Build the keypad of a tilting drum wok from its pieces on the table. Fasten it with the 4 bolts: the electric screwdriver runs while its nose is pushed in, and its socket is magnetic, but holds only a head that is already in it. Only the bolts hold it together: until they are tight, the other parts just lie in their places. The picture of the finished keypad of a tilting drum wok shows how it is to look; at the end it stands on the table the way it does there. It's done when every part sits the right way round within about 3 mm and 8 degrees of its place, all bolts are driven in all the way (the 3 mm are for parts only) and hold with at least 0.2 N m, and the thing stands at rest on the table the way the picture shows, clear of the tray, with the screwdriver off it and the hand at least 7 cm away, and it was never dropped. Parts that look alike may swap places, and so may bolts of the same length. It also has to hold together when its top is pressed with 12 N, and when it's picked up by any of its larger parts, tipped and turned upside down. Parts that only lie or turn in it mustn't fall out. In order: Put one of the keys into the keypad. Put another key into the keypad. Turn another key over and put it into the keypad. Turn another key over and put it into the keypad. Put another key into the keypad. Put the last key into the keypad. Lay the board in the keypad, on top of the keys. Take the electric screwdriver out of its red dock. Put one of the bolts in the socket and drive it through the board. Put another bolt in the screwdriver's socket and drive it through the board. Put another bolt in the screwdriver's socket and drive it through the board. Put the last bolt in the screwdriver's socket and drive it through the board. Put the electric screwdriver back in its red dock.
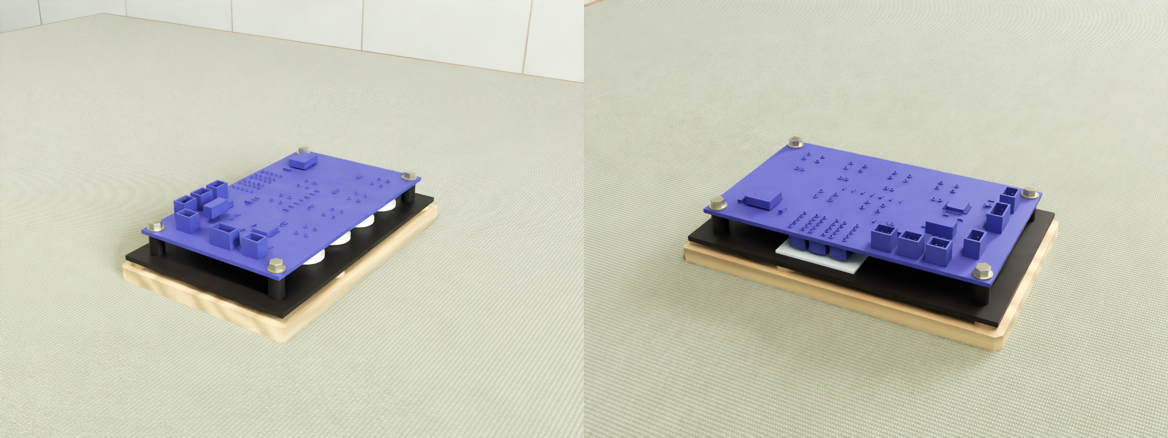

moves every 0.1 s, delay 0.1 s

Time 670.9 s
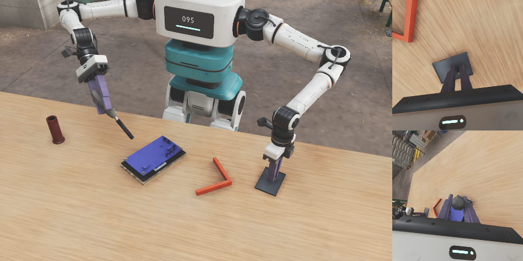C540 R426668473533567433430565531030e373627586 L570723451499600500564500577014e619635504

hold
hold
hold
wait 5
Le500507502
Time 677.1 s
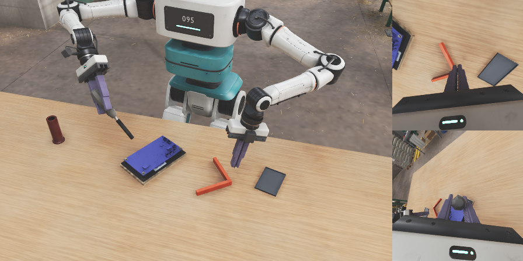C540 R426668474533567433430565531030e373627586 L529711456476597490597524496004e611643498

L442494507484535506500e480511486
L442494507483535505500
L442494507482534505500
L442494507481533505500
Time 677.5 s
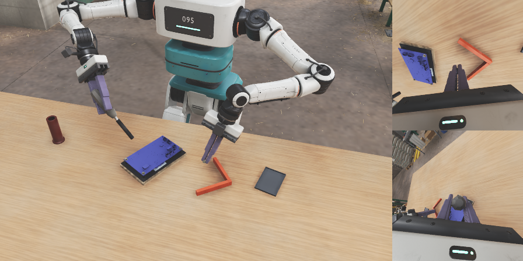C540 R426668473533567433430565531030e373627586 L504709459461591484577523441004e600648491

L442493507479533504500
L442494507477532503500
L442494507477531503500
L446493507478528502500e468504489
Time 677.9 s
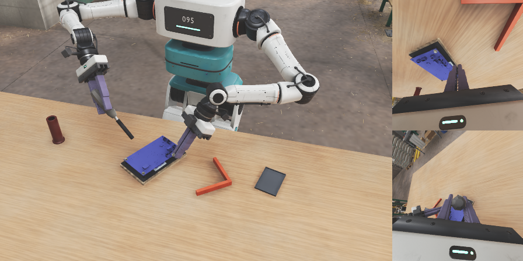C540 R426668473532567433430564531030e373627586 L478706462447582479537500407004e586654486

L452492507479524502500
L461492506483519502500
L470494504487514501500
L480494502492509501500
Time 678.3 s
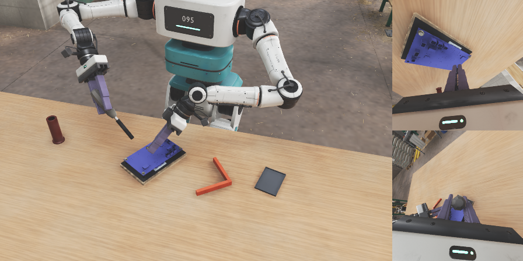C540 R426668474533567433430565531030e373627586 L458703465438575476505473404004e574654482

L489496502496504501500
L496497501
L499499500500500500500
L500500500
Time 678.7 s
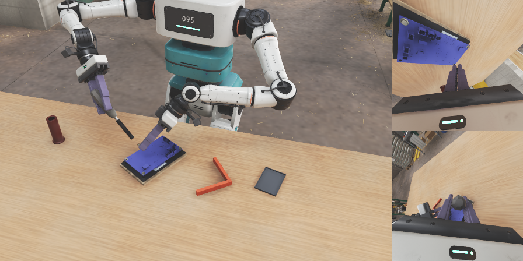C540 R426668474533567433430565531030e373627586 L454702465436573475499467406004e572655482

hold
L501500500
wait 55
L499499500
L496497501500501500500
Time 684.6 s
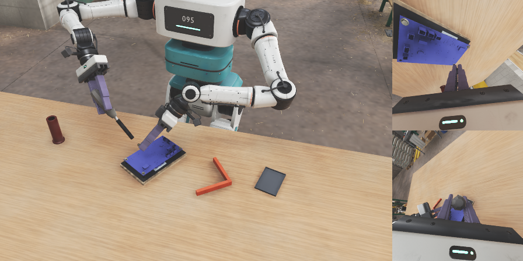C540 R426668473533567433430565531030e373627586 L454702465436573475499468405004e572654482

L494494502
L494493503
L494493503500500501500
L494493503
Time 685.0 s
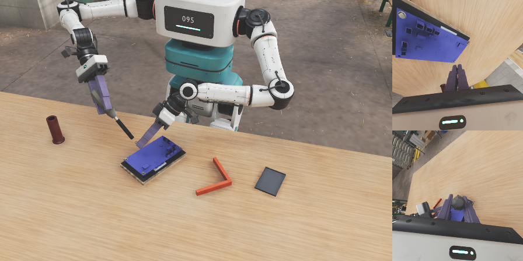C540 R426668474533567433430565531030e373627586 L451699466435572476499468405004e570654481

L495494502
L497495502
R500499501501501499500 L498496502
R500500501504504498500 L498497502
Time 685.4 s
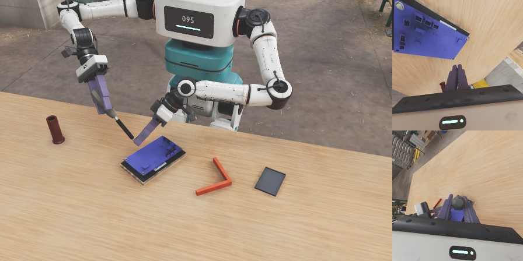C540 R426668474533567434431565532030e373627586 L450697467435572476499467405004e568653481

R499500500506508497500 L498498501
R499501501508510496500 L498498500
R499501501509512496500 L498498500
R500502502509512495500 L499498500
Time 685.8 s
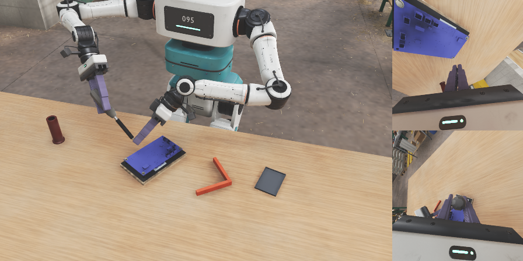C540 R425668474526573437440563549030e373625582 L449696467436573476499467405004e568653481

R500502502510512495500
R500502502510513495500 L500498501
R500502502511514495500
R500502502511514495500 L499499501
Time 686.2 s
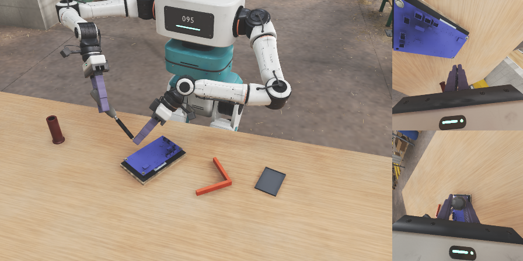C540 R425668474520581444457558569030e375622577 L449696467435572476499467405004e568653481

R500502502510514495500
R500502502510514495500
R500502502511513495500 L499499501
R500501502511514495500 L500501499
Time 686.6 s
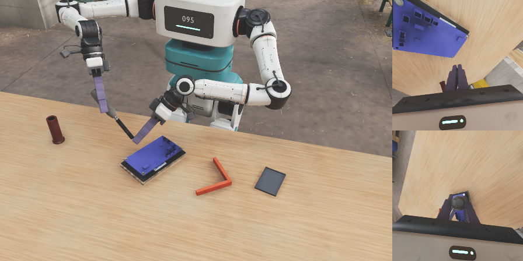C540 R425669475515588455477548585030e377620570 L449696467435572476499467405004e567653481

R500501502510514495500
R500500503510514495500 L501499499
R500500503510514495500 L501499500
R500500503510513495500
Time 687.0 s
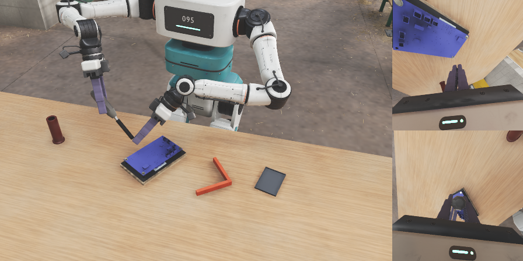C540 R425670476514593466500535594030e380618565 L449696467435572476499467405004e568653481

R500500503511514495500 L501500501
R500500503511514495500
R500499502510514496500 L500501500
R500499502510514496500
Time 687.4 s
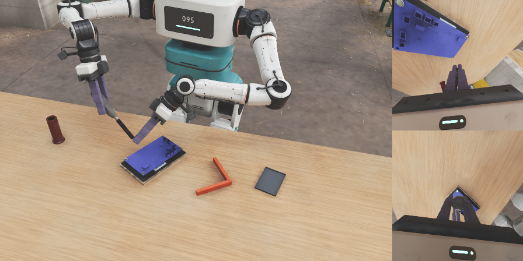C540 R425670477515597479522518596030e384617559 L449696467435572476499467405004e568653481

R500499503510513496500
R501499503509513495500 L500500500
R501499502509513496500
R501499502509512496500
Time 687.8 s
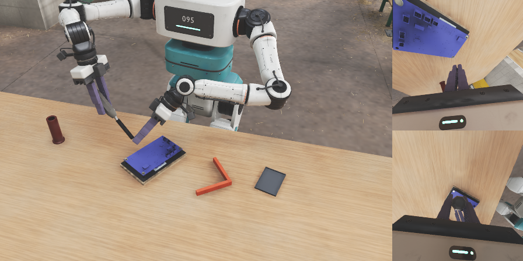C540 R425670478518598490542501591030e387616554 L449696467435572476499467405004e567653481

R501499502507510496500
R500499502506508497500
R500499501505507498500
R501499501504506498500
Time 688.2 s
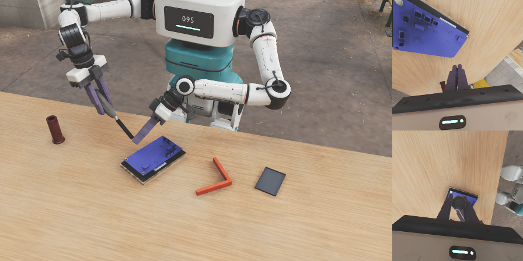C540 R425670479522597497553490584030e389616552 L449696467435572476499467405004e567653481

R500499501503504499500
L500499501
hold
R500499500
R500499500500501500500
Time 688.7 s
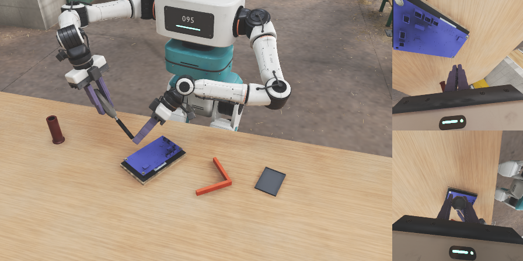C540 R425670479523597499556487582030e390616551 L449696467435572476499467405004e567653481

hold
hold
Re504533494 Le494540519
hold
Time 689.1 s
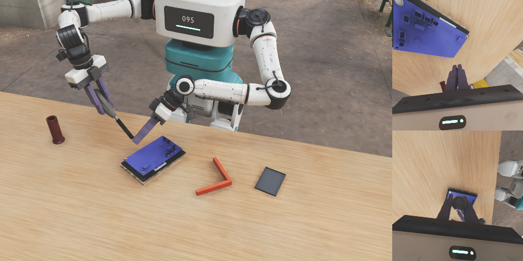C540 R425669479523597499556487582030e390621550 L449695467436573476499467405004e566660484

hold
hold
hold
hold
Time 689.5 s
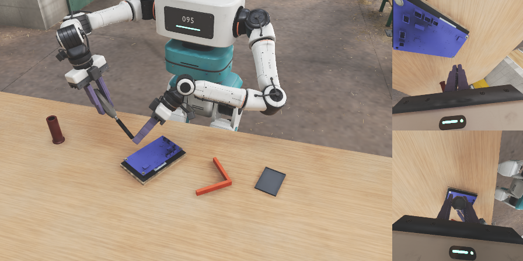C540 R425670479524597499556487582030e391625550 L449696467435572476499467405004e566663485

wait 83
L500500500500500500516
hold
hold
hold
hold
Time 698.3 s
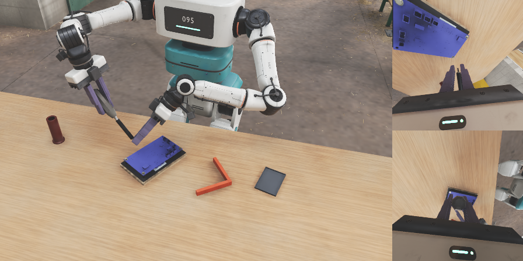C540 R425670479523597499557487581030e391624550 L449696467435572476499467405020e566663485

hold
R499498501 L502502499
R498497501 L504505498
R497495501 L507509497
R496493502 L510513496
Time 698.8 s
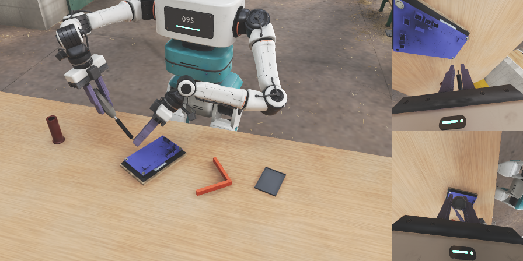C540 R424669479523597499557487581030e390624550 L450698467435572476499468405020e568664486

R496493502 L509512496
L506507498502499500500
L504503500507496501500
L504503502512493501500
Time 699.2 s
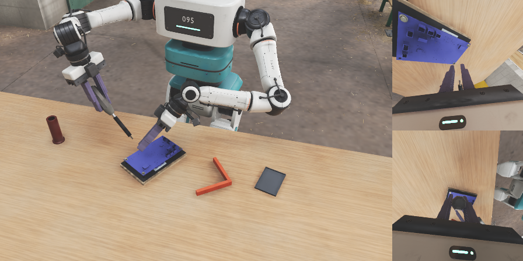C540 R423668480523597499557487581030e390623550 L453701466435573478502472404020e571665487

L506504504517490500494
L507504507523487500500
L507503508527484500500
L507503508530482498504
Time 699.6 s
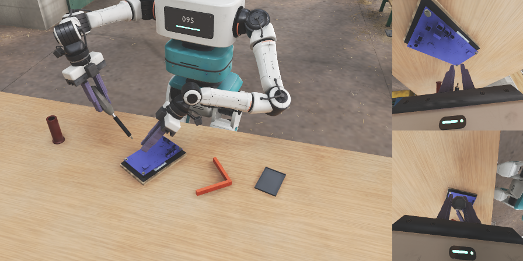C540 R423668480523597499557487581030e390623550 L456703468438578491521505402014e570666488

L508502509531480497500
L508501510531479495500
L508502509531479493500
L507501509530480492500
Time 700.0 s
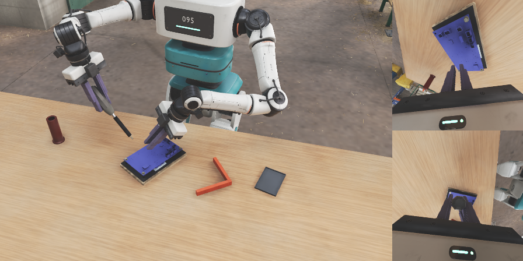C540 R423668480523597499557487581030e390623550 L459704472444582511551544426014e567667488

L507501509529479490500
L508500509529479488500
R501499501499498500500 L508500509528479486500
R503499502498496501500 L509500509527479485500
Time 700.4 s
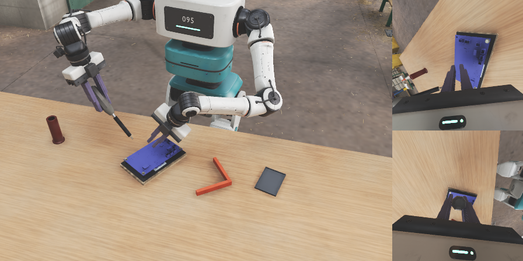C540 R423668480523597499556487582030e390623550 L462704476451582529574557465014e563666487

R508498503496491503500 L508500509526479483500
R513498504494486504500 L509500508526480481500
R519499506491480507500 L508501509524481480500
R525500508489473509500 L508502508522482480500
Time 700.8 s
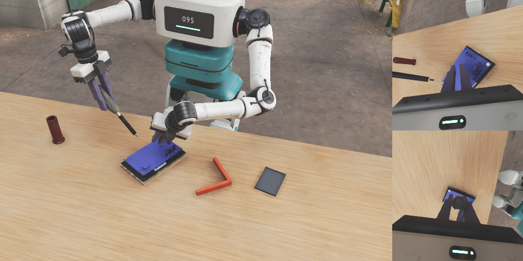C540 R428667481518598495542497591030e389623551 L466704479460579547591539512014e557664486

R530500510488468511500 L507503507519484482500
R532500510489466513500 L506506506516487484500
R533501510490466515500 L505509505511491488500
R534501510490466516500 L503510503507494492500
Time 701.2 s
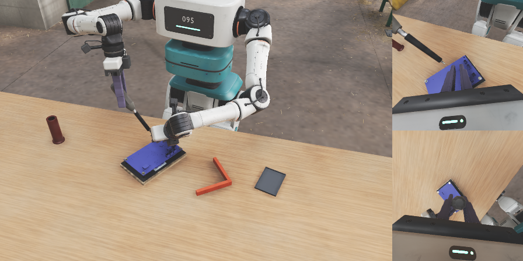C540 R443668486502598481486519597030e390622550 L469706483469573561591505540014e551663486

R534500511492465517500 L502509502504497495500
R533500510494466518500 L501508501
R532501509495468519500 L500505500
R530503509496471518500 L500502499
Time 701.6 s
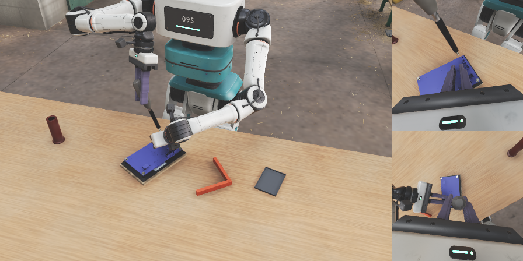C540 R458669490488594468435517574030e398618542 L469710483470572563590500543014e549664486

R526506508498475516500
R520510507499481513500 L500500500
R514513505499487509500
R508513503499493505500
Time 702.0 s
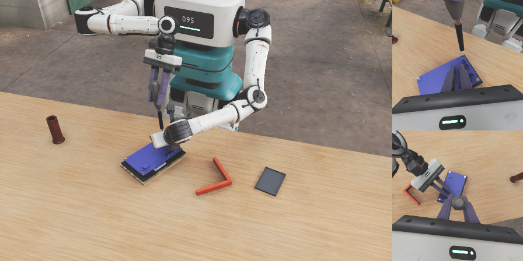C540 R467673493479589460414502551030e407616536 L469710483470572563590500543014e549664486

R504511502500497502500
R501508501
R500505500
hold
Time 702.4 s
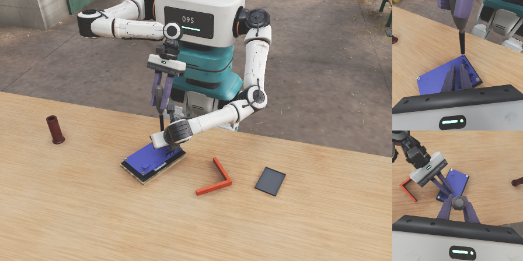C540 R468678494479589459412501548030e408618535 L469710483470572563590500543014e549664486

R500500500500500500500
hold
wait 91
R500500501499500501500 L500503500501499501500
R501501501 L500505500
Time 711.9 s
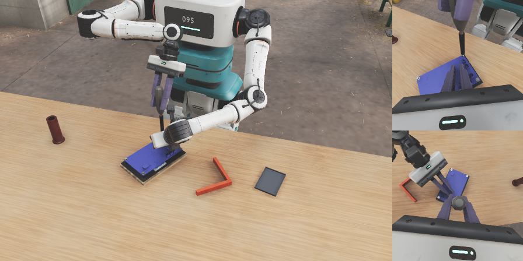C540 R468678494478589459412501548030e408618535 L469710483470572563590500543014e550664486

R501502500 L500506499501499501500
L500505500501499501500
R500501500 L500505500
R500501500 L500504500
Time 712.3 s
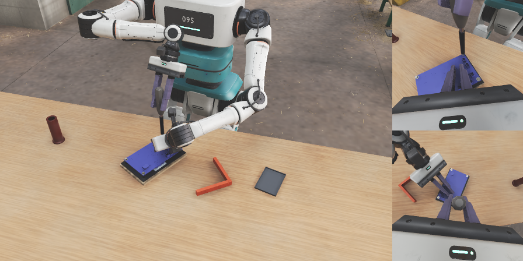C540 R468679494478588459412501548030e409618535 L469713483468570564590501544014e550665487

R500501500 L500503500
L500502500
L500502500
R501500500 L500503500
R501500501
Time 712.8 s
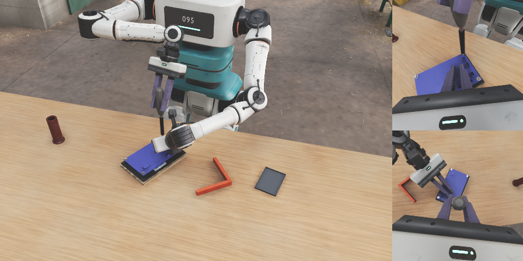C540 R468679494478588459412501548030e409618535 L469713483468570564590501544014e550665487

hold
R499500501
R498500501
R498500500
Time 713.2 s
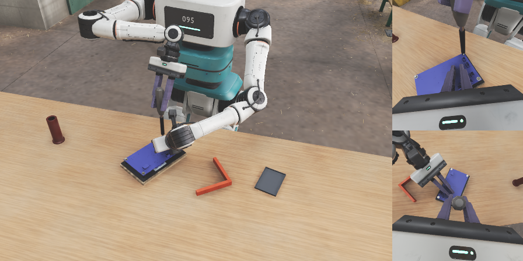C540 R468679494478588458412501548030e408618535 L469713483468570564590501544014e550665487

R499500499
hold
R501500499
R501501499
